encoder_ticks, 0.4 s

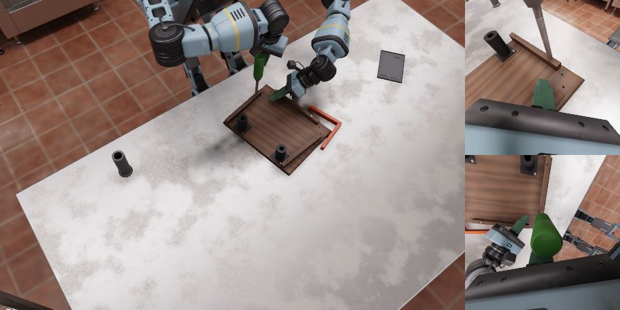R joints 128 25 -90 104 -77 92 -44, 449 -72 961, -10 0 -100, -84 -54 8, 0. L joints 97 18 -88 72 -57 61 -106, 495 -49 795, -34 -70 -62, -68 64 -35, 0. Torso joints 379. Base. Camera 1117 -696 1961, -39 29 -88, 59 81 1
3500,2336,1020,3232,1174,3097,1551,0,3154,2255,1050,2867,1403,2738,838,0,379,0,0,2048

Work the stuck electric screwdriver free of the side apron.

3500,2336,1020,3232,1174,3097,1551,40,3150,2256,1049,2864,1402,2738,834,0,379,0,0,2048
